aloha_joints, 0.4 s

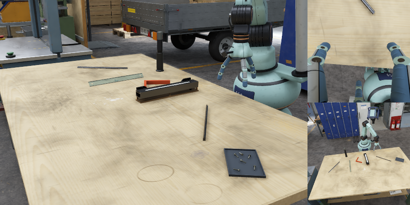R joints -38 4 125 -7 42 159, 270 225 115, -1 4 -100, -44 -90 -3, 142, tips 0 -83 146, 71 41 146, -71 41 147. Torso joints 155. Base. Camera 1173 1224 489, -43 -84 -34, -89 46 -1
[-0.658, 0.068, 2.179, -0.125, 0.738, 2.767, 1.00, 0.000, -0.083, 0.146, 0.071, 0.041, 0.146, -0.071, 0.041, 0.147, 0.155, 0.000, 0.000, 0.000]

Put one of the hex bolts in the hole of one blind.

[-0.659, 0.069, 2.178, -0.127, 0.739, 2.770, 1.00, 0.000, -0.082, 0.147, 0.071, 0.041, 0.147, -0.071, 0.041, 0.147, 0.155, 0.000, 0.068, 0.000]
